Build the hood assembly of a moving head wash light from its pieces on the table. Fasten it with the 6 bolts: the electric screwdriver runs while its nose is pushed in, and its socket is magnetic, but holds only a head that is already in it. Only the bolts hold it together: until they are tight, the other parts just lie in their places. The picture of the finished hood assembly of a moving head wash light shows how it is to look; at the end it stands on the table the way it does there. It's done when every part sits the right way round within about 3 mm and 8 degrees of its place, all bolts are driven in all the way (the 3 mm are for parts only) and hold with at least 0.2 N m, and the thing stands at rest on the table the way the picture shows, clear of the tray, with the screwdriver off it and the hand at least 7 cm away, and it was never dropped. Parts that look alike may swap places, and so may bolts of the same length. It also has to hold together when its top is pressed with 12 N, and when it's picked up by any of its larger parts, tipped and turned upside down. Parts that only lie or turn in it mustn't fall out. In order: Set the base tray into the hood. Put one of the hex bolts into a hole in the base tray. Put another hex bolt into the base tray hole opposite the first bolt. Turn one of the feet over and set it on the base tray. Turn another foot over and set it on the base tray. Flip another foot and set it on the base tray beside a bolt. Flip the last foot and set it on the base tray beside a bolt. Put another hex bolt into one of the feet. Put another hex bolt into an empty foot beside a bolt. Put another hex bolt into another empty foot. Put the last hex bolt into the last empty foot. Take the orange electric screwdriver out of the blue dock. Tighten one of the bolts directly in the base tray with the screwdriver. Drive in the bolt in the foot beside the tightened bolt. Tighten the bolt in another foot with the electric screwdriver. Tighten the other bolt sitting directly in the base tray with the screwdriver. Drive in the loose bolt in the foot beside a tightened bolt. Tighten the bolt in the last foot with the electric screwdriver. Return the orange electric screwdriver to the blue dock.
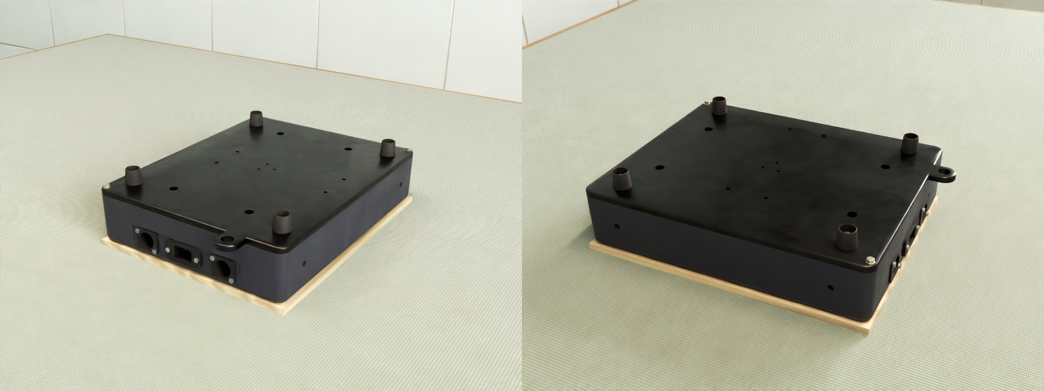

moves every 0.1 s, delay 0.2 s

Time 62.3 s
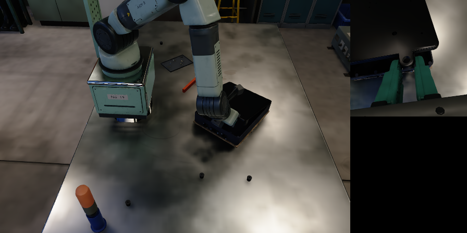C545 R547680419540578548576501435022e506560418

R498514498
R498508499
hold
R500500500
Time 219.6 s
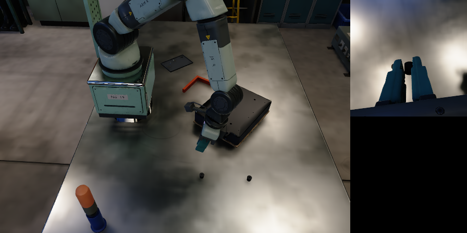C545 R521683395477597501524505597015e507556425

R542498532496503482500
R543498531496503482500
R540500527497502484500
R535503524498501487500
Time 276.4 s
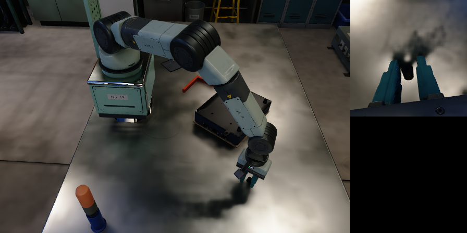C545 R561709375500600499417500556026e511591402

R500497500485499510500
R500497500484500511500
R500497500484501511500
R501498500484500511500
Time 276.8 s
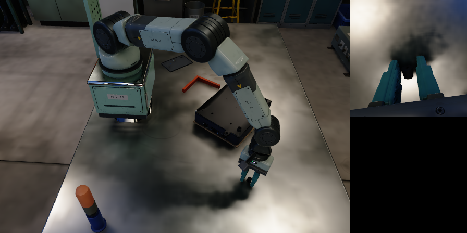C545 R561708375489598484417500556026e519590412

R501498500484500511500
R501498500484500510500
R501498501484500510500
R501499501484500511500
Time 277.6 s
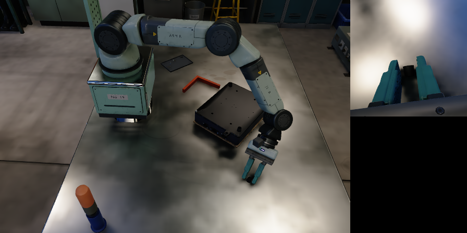C545 R561706375459569440417500556026e537610442

R501500502485500511500
R501501502486500509497
R500501501491500505500
R500500500497500502500
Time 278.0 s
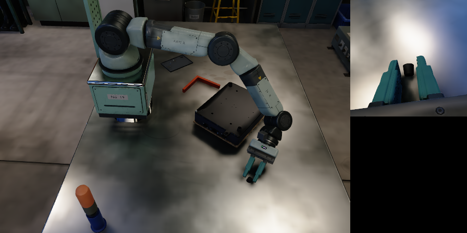C545 R562706376451549428417500556026e537622448

R500500499500500501497
hold
R500500500500500500497
hold
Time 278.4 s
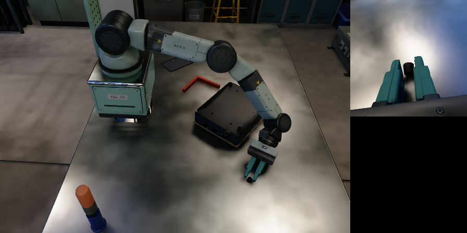C545 R562706376449540424417500556020e537629449

R500500500500500499497
hold
R500501500500500500497
hold
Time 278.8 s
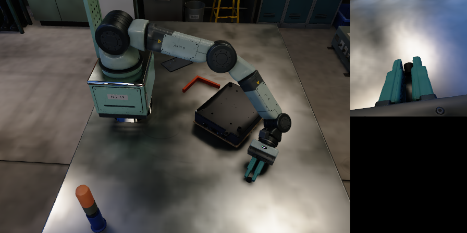C545 R562706376449541424417501556015e537628449

hold
hold
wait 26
R500496500
R500488500
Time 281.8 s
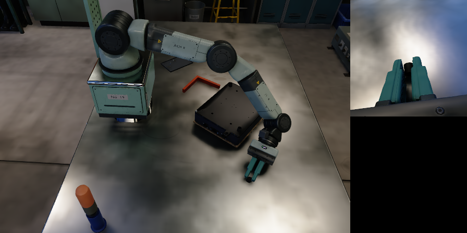C545 R562706376449540424417501556015e537629449

R500479501503498501500
R498474503507495502500
R497474507510492502500
R495478512512490502500
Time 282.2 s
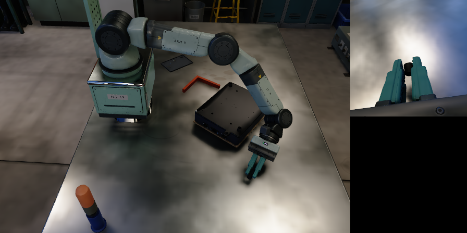C545 R562698377452543424415497552015e538616451

R494481516514489503500
R493484518515488503500
R492487520514488503500
R490489521514488503500
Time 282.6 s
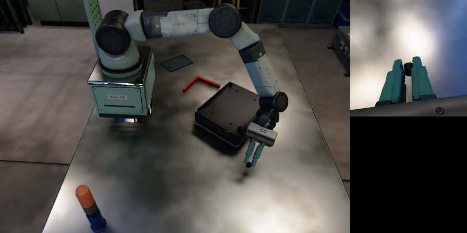C545 R560690382461555426409486538015e537599454

R489491522514489503500
R489491522514489503500
R490492524514489503500
R491494526514489503500
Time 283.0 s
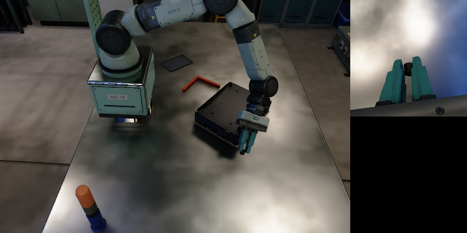C545 R555685393472570434404475514015e531577456

R491496526514489503500
R491497525515489503500
R492498525514489503500
R492498526514488503500
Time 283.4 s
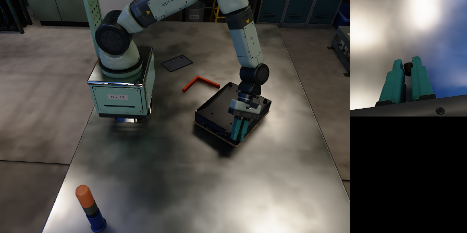C545 R551683404480582447405470491015e524565453

R492499527515488502500
R492501527515489503500
R491502527514489503500
R490502528514488503500
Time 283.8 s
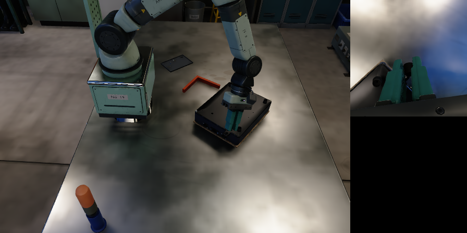C545 R547682416484591463410471467015e518557447

R488501527514488503500
R487501526515489503500
R487501526515489503500
R486500525514489503500
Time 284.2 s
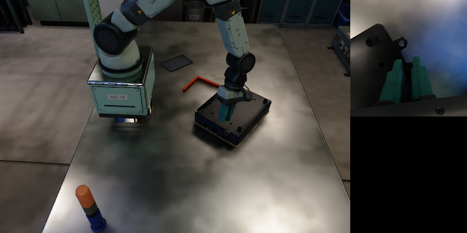C545 R543683427485596478418476448015e514554442

R484499523514488503500
R483499522514488503500
R482500522514489503500
R481502523515489503500
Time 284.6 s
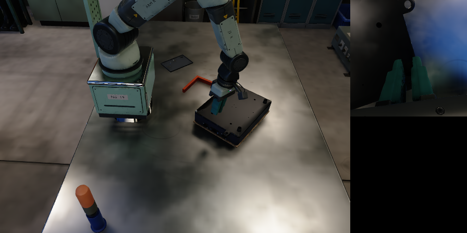C545 R536683437483599496430486430015e508553432

R483506520512491502500
R485512518509493502500
R490514513505496501500
R495514505
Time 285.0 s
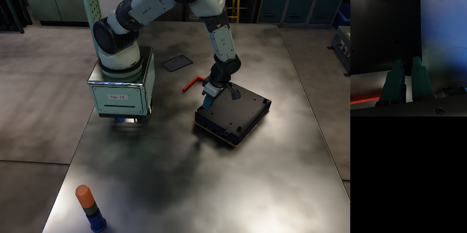C545 R528685448479597513443499418014e505557422

R499509501
R500504500
hold
hold
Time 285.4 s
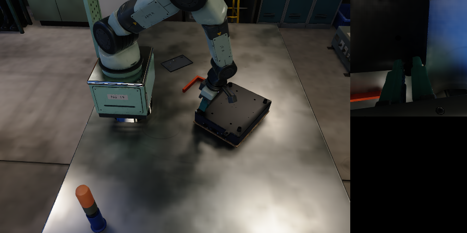C545 R526690449478597514444500417014e508560421

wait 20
R500502500
R500503501
R500503501
R500503500
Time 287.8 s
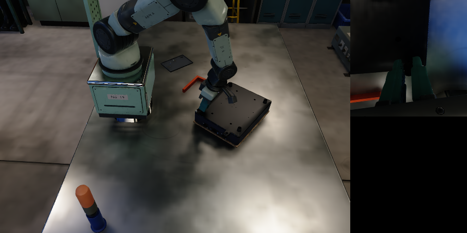C545 R526690449478597514444500417014e508560421

R500503500
R500502500
R500502500
R501502499
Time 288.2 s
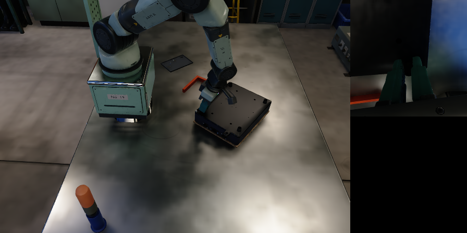C545 R527691449478597514444500417014e509561421

hold
R501502499
hold
R500501500
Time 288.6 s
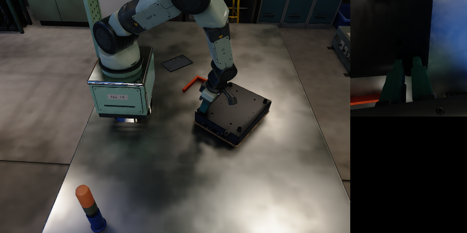C545 R527692449478597514444500417015e509562421

hold
hold
Re499503495
hold
hold
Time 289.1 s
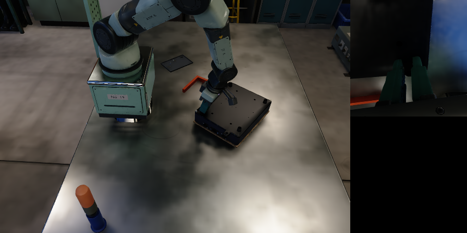C545 R527692449478597514444500417014e509562420

R500501499500500500512
hold
hold
hold
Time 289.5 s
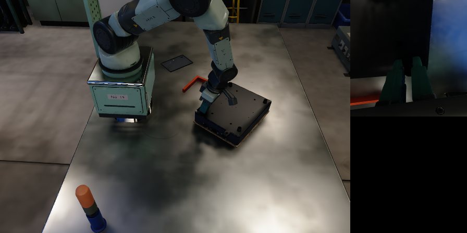C545 R527692449478596515444500417016e509563419

hold
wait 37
R500497500
R500491500
R500485503500499500500
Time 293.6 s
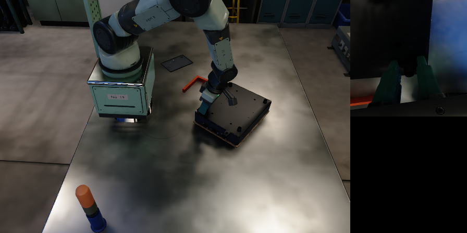C545 R527692449478597514444500417026e509563419

R502480511
R503480523499498499504
R504489535499497498500
R504497545499496497503
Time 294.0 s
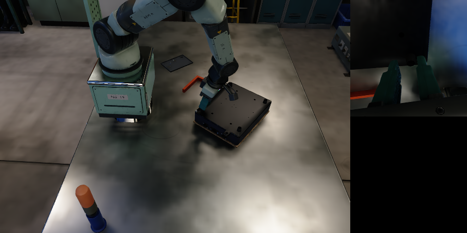C545 R528685452479597514445500417026e506556423

R504503549499495497500
R503505549499495497500
R501505550499495497500
R498504550499495497500
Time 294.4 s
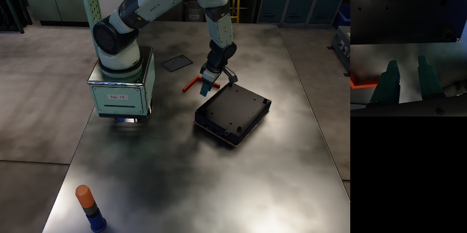C545 R529684469481598511450500414029e511555435

R494503551499495497500
R491501548499495497500
R487500548499495496506
R484500546499495496500
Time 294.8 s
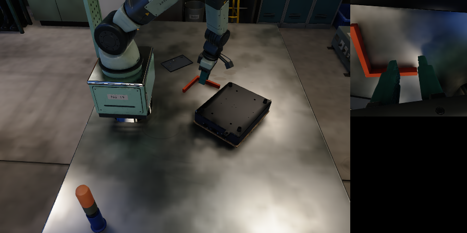C545 R528686494486599507458500409029e518555460

R480501546499495497500
R478503543499495497497
R476505543499495497500
R474507541499495497500
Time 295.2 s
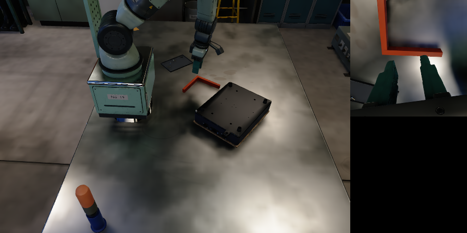C545 R520686515490599504465501406035e514554482

R472510538499495497500
R471511536499495497500
R470513535499495497500
R470515532499495497500
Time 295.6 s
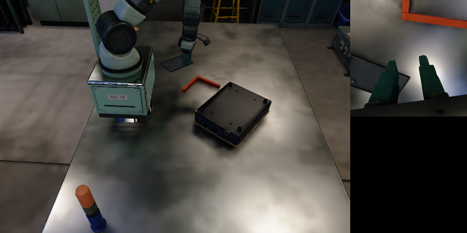C545 R508690532495600502472500404032e506556504

R473519529499496497500
R479521523500497498500
R487521513
R494519506500499499500
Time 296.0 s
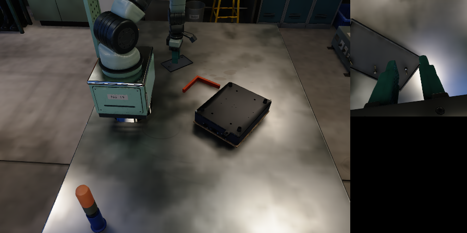C545 R496697546499600500479500402032e494562523

R498515502
R499510501500500500500
hold
hold
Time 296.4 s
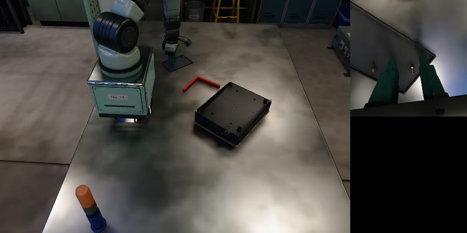C545 R493705548500600500480500402032e492567529

hold
hold
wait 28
R500501499500502500495
R500502497500504500500
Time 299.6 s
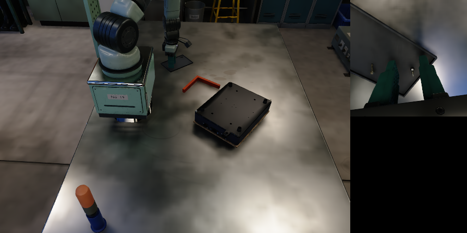C545 R493705548500600500480500402032e492567529

R499503496500505500500
R499504498500504500495
R500504499
R501504500500500500495
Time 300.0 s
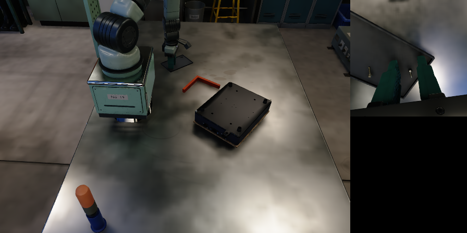C545 R493707547500600500474500404022e491568530

R500503500
R500502500
R500502500
R500503500
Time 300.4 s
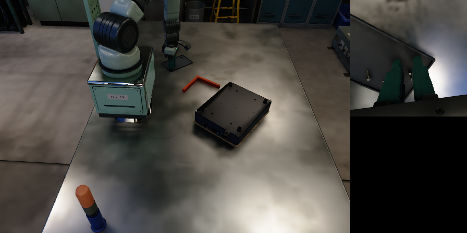C545 R493708547500600500473500404017e491569531

hold
R500500500500500500503
R500500500500500500503
R500500500500500500495
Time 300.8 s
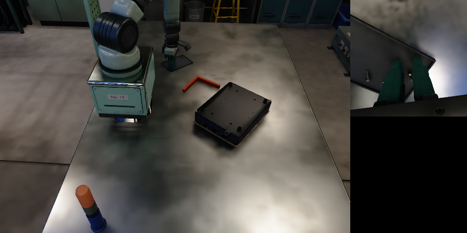C545 R493708547500600500473500404020e490570532

hold
hold
hold
hold
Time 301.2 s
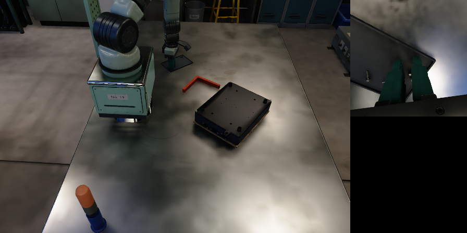C545 R493708547500600500473500404015e490570532

R500500500500500500495
hold
R500500500500500500497
hold
R500500500500500500497
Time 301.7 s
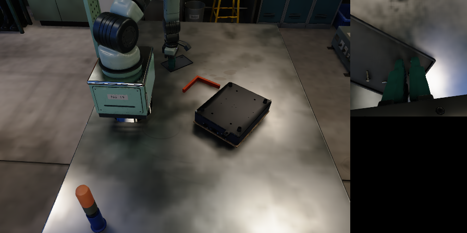C545 R493708547500600500473500404010e490570532

hold
hold
hold
R500500500500500500504
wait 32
R500498500
R500492500
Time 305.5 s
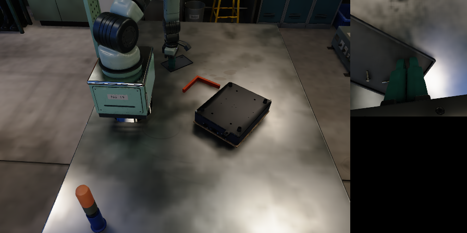C545 R493708547500600500473500404006e490570532

R501484500499500500500
R505475498496503498500
R510469495492505496500
R516471491489507494500
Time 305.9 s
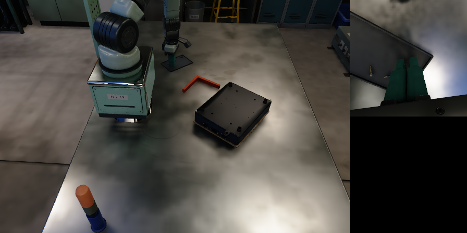C545 R494703547500600498473499404006e491567529

R522475488487509493500
R526479486486510492500
R528481486486509491500
R530484484487509490500
